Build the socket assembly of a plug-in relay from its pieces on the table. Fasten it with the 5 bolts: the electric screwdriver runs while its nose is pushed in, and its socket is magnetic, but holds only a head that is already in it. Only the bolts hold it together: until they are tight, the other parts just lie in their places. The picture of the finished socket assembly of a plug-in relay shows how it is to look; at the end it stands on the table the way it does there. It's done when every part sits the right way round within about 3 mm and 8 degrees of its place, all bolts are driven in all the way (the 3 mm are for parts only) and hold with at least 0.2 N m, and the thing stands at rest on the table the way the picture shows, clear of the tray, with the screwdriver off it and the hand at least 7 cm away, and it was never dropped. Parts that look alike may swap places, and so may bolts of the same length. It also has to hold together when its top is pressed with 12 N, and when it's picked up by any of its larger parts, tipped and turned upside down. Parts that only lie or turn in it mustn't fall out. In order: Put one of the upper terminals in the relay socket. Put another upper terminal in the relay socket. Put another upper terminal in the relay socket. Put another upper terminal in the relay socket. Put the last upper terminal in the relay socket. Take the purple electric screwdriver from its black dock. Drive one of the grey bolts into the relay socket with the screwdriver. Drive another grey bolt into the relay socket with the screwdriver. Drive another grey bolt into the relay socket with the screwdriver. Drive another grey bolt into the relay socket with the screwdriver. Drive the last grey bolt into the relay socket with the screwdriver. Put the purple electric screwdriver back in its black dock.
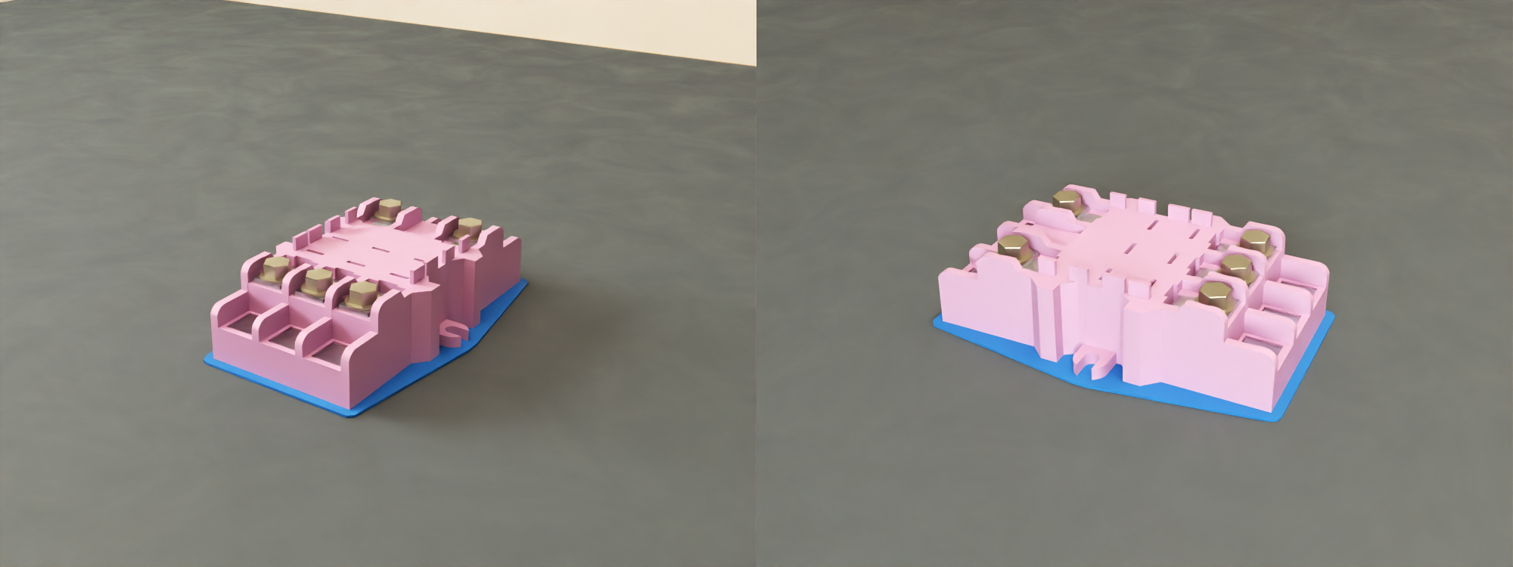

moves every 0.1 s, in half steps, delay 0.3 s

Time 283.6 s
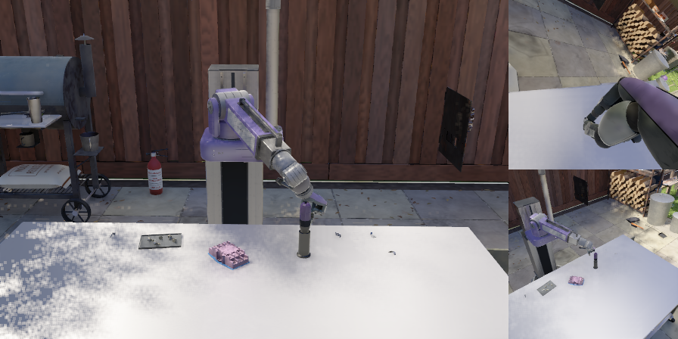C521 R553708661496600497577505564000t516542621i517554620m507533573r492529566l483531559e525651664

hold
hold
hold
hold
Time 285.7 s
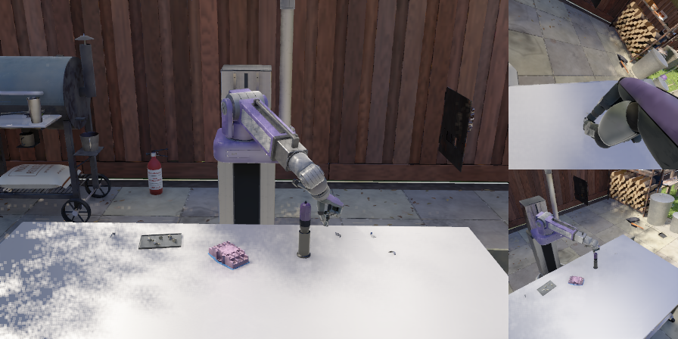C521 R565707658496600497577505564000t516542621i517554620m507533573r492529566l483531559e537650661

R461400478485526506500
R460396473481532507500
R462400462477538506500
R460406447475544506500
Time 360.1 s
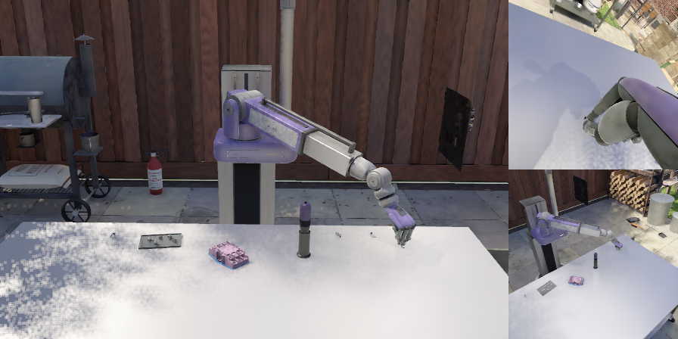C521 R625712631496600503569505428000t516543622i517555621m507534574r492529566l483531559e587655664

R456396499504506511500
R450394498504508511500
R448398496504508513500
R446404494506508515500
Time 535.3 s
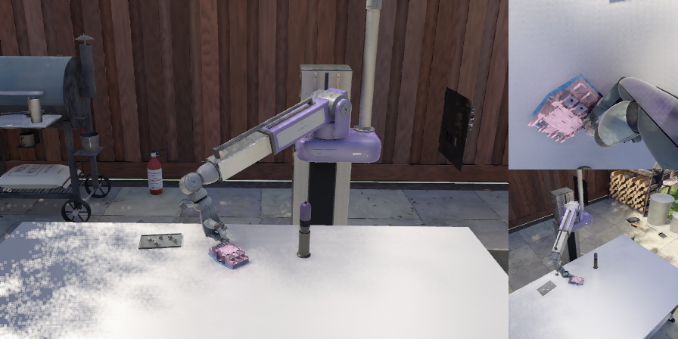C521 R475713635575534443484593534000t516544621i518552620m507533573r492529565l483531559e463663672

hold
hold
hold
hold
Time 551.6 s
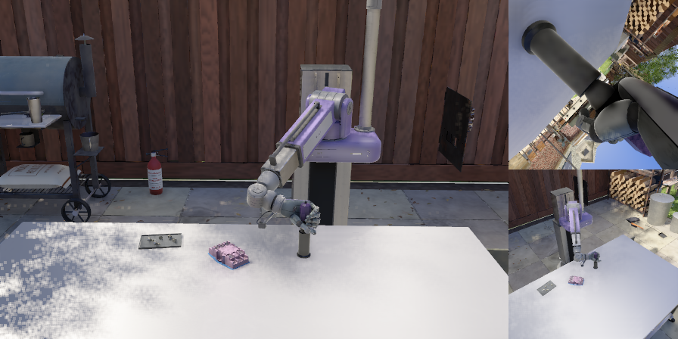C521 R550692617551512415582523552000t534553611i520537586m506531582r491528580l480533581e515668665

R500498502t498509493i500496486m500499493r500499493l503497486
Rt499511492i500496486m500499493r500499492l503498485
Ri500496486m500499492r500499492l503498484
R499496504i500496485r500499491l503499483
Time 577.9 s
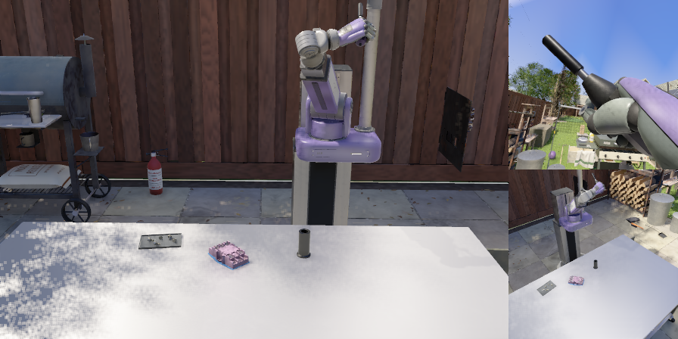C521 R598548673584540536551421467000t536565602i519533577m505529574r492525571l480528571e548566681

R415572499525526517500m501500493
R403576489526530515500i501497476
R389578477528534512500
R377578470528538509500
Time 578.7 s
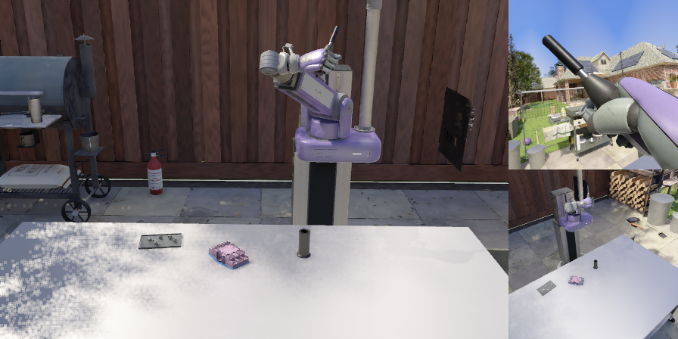C521 R567573669589542519542443429000t536565602i520533577m506529574r492525571l480528571e523582695

R391576517525536513500
R397578521527534514500i500498475
R404578526529532515500r501502480
R417574525530528516500
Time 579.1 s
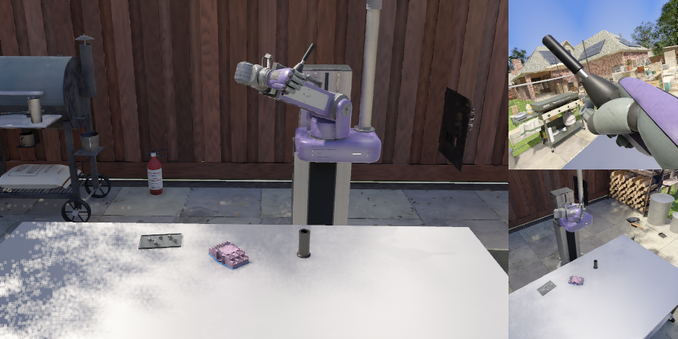C521 R542588667590544501521458412000t536566602i520533577m506529574r492525571l480528571e507590704

R431570523531526514500
R441572522532524513500
R445574527534520514500
R449576531535518512500r500502480
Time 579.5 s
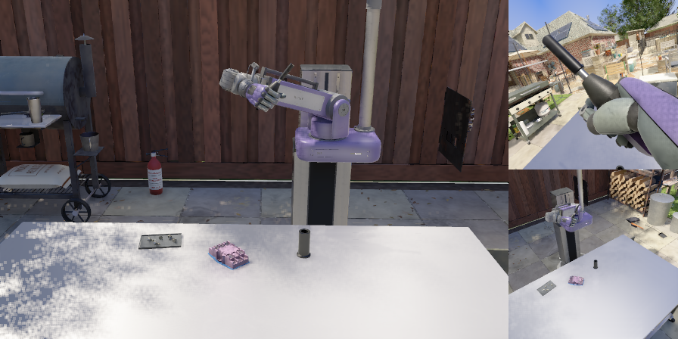C521 R523604671586551490503477403000t536566602i519533577m506529574r492525571l480528571e497596714

R457576534536516511500m499500493
R463576533538514509500
R464578531539512507500
R460576526537512506500
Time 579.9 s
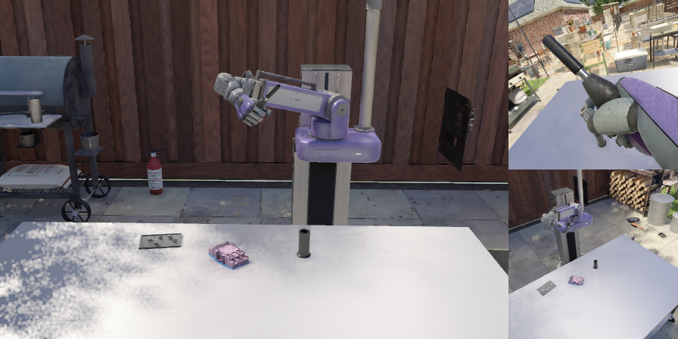C521 R511620676581558490489500401000t536566602i519533577m506529574r492525571l480528571e493600720

R451574522537512503500r499502480
R438574515538510502500m500499493
R425578509538512502500
R419580507537514503500m501499493
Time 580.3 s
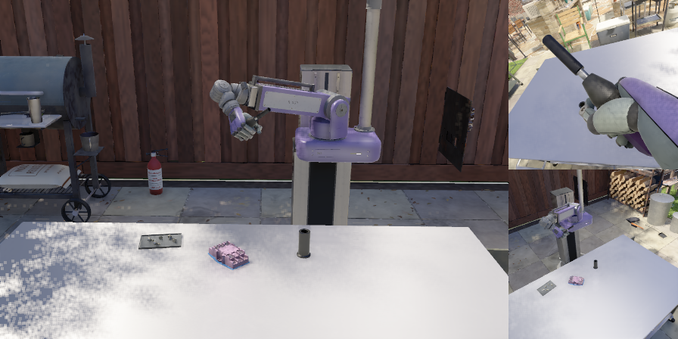C521 R503636683579562498479524405000t536566601i519533577m505529574r492525571l480528571e490606722

R419578507533518506500t498508495i500498475
R422574507531520507500
R425574506532520510500r500502480
R423572505532520510500
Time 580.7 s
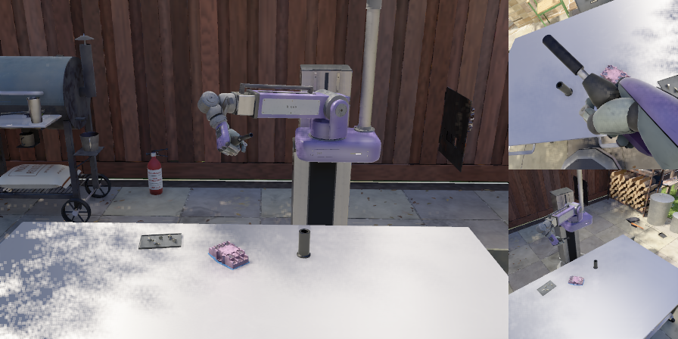C521 R489652686580560507471547417000t536566601i519533577m505529574r491525571l480528571e478614718

R422570504529520511500
R419572505529520511500
R418576506532520510500m500500493
R417578511532520510500
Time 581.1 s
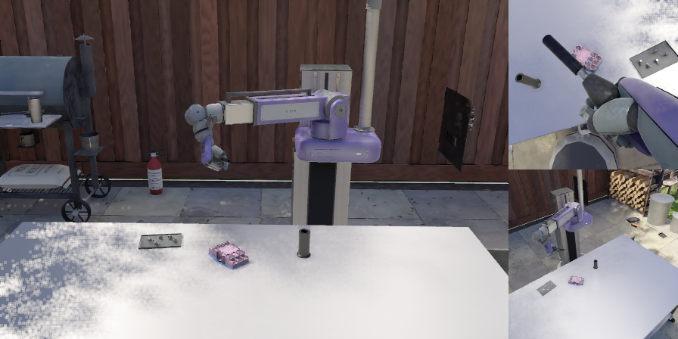C521 R474668687579561509459563434000t536566602i519533577m506529574r492525571l480528571e466622714

R419576512530520509500
R419572512530518509500
R415574509530518509500
R415576507530516509500
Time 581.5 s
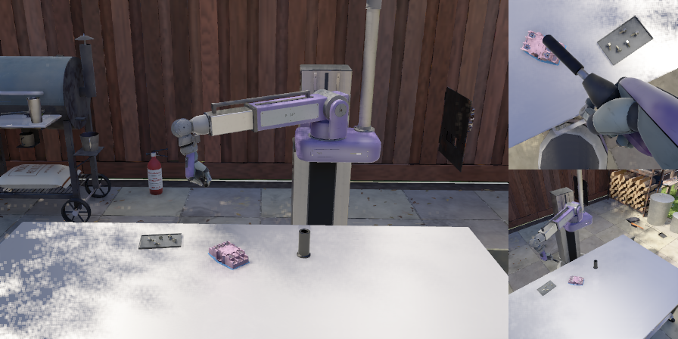C521 R457684689578562511449573456000t536566602i519533577m506529574r492525571l480528571e454632709

R418576506528516509500
R428570506526514508500
R447560507521510508500
R468546504515506506500
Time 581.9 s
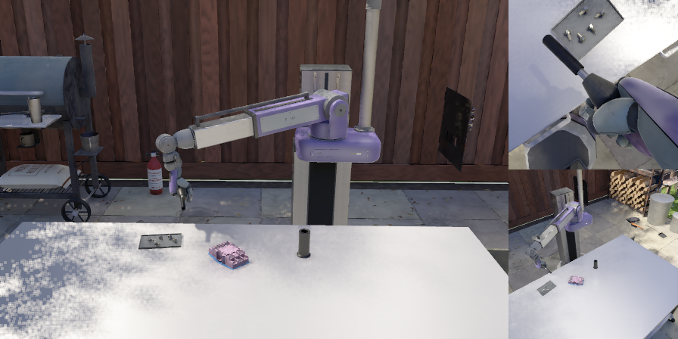C521 R440700691578561515442579479000t536566602i519533577m506529574r492525571l480528571e439644703

R486528503
R496514499r501502480
hold
hold
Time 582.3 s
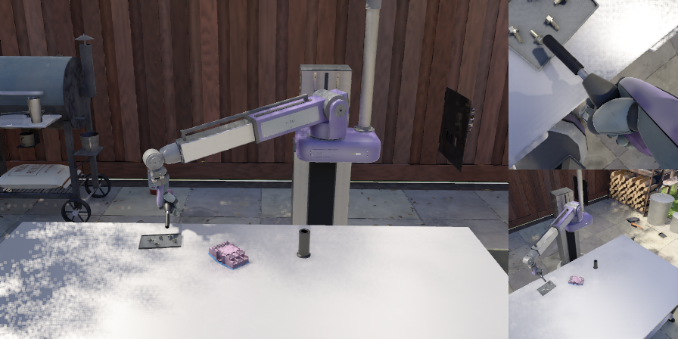C521 R428713693577561518439579496000t536566602i519533577m506529574r492525571l480528571e429655698

Rr500502480
hold
R502496501
Rm500500494
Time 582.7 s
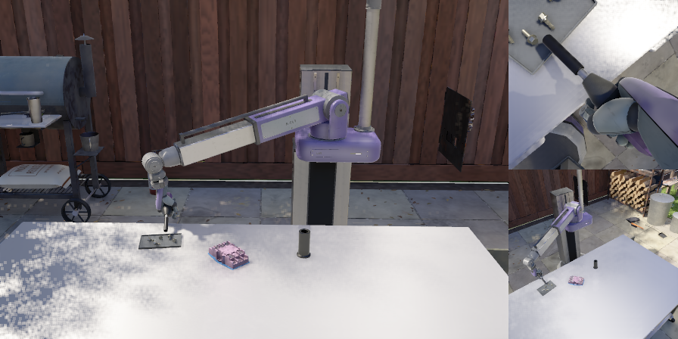C521 R428715693577561518438578497000t536566602i519533577m506529574r492525571l480528571e428657698

hold
hold
Rt498507496
Ri499498475
hold
hold
Rl503500475
Rr499502480
Ri500498475
hold
Rr500502480
hold
hold
hold
Rl502500475
Ri501498475
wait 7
Ri500498475
hold
hold
hold
hold
Rl503500475
Rr501502480
hold
hold
hold
Rr500502480
hold
hold
hold
hold
hold
Rt498507496l502500475
hold
Ri499498475r499502480
R506498499
R514498497
R523500494
R526502494t498507495i500498475m500499494
R526502494
R525502495
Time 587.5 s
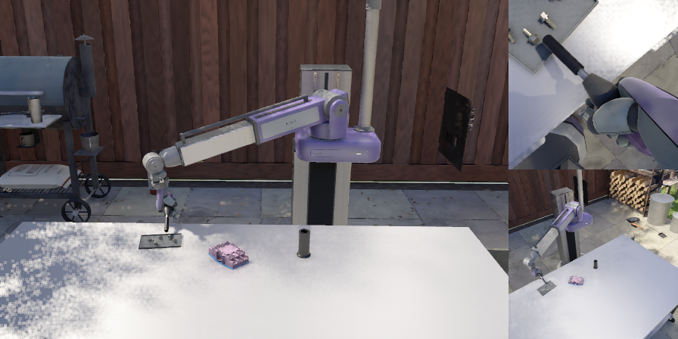C521 R429715692577561518438578497000t536565602i519533577m506529574r491525571l480528571e429657698

R522502496r500502481
R511506498
R503508499
R500508500
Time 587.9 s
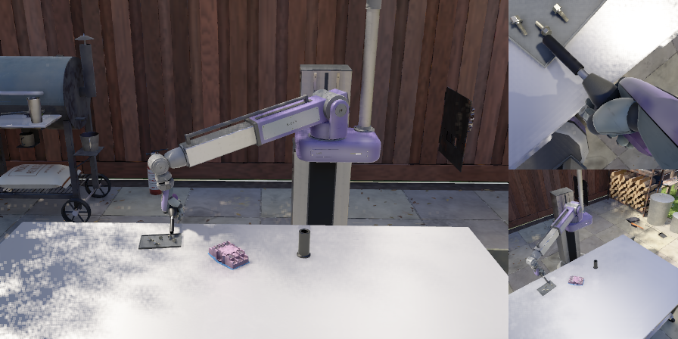C521 R434716691577561519438578497000t536566602i519533577m505529574r491525571l480528571e434658697

R502506501i501498475
R502504501t498506496
Rm500500494r501502481
hold
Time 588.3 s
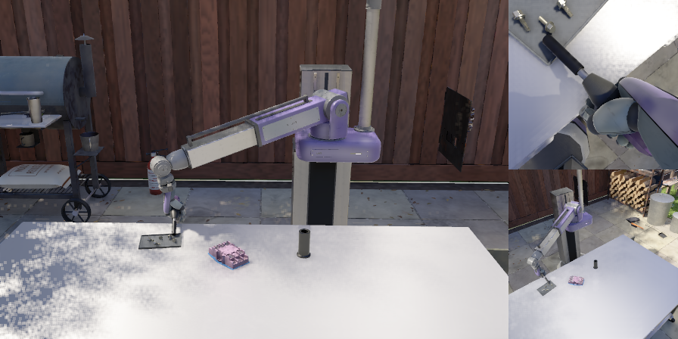C521 R435718691577561518438578497000t536566602i519533577m505529574r492525571l480528571e435660697

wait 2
Rt498506497i500498475
R502498501502502501500
Rr500502481
Rt498507496
Rl503500475
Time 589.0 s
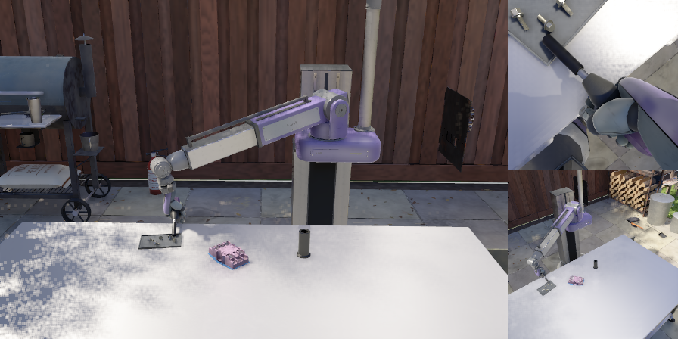C521 R435719691577562518438578496000t536565602i519532577m505529574r492525571l480528571e435661697

hold
R501500498
R501502498
hold
Rr499502481
hold
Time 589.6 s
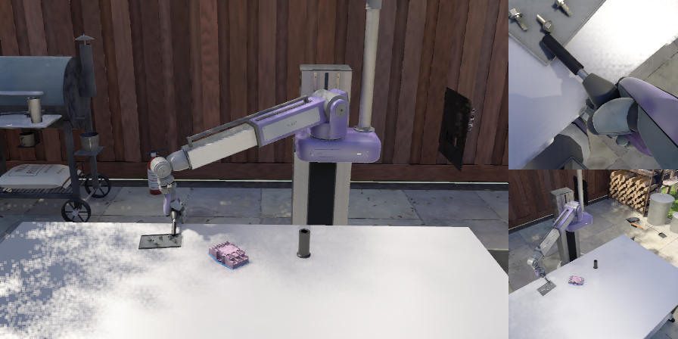C521 R435719691577562518438578497000t536565602i519532577m505529574r492525571l480528571e435661697

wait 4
Rt498508495l502500475
R502494501
R503488499r500502480
R501482498m500500495
R502478497
R494482498
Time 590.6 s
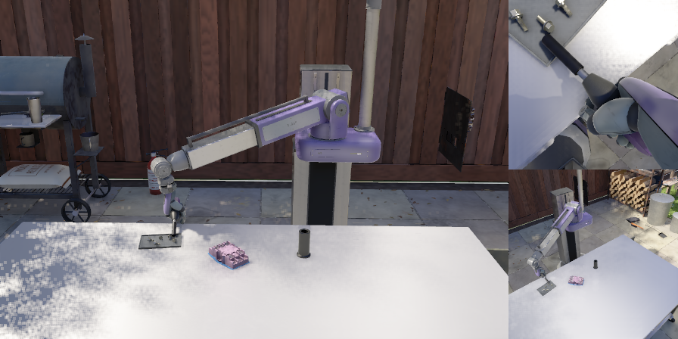C521 R435719691576562517438578496000t536565602i519532577m505529574r491525571l479528571e436661698

R480490501i499498475
R476498500r501502481
R485502497
R498502492i500498475
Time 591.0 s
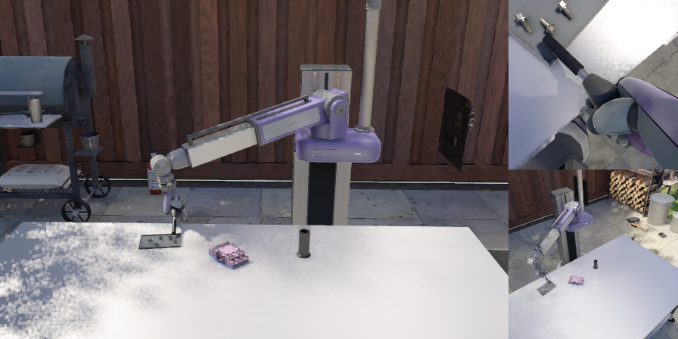C521 R435716691577562518438578497000t536565602i519532577m505529574r492525571l479528571e435658696

R504500491
R505498493l503500475
R502498497
R502498497m501500494
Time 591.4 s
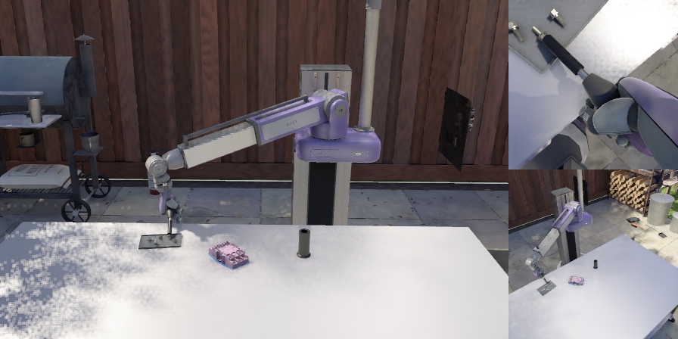C521 R432717690577561518438578498000t536565602i519532577m505529574r492525571l479528571e432659696

Rr500502481
R502498497
R502498497499500502500
R501500496
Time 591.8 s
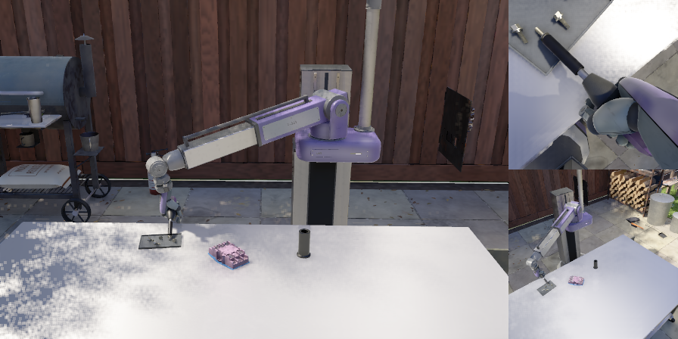C521 R432717689577561518438578498000t536565602i519532577m506529574r492525571l480528571e432659695

hold
R501500498
R501498498
R501498498i501498475m500500495
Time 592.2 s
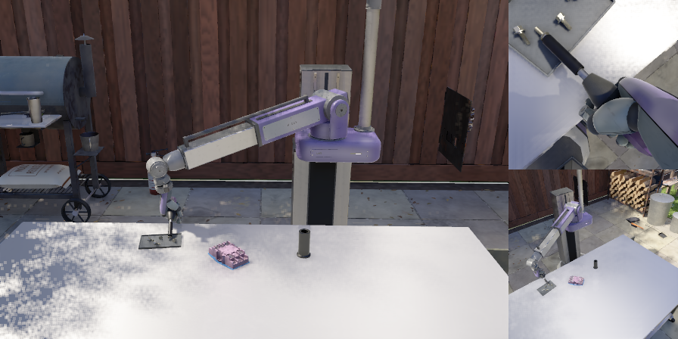C521 R432718688577562518438578497000t536565602i519532577m506529574r492525571l480528571e432660694

R501498498
R502498497r499502481
R502498497t498508495i500498475
R502498497m499499495
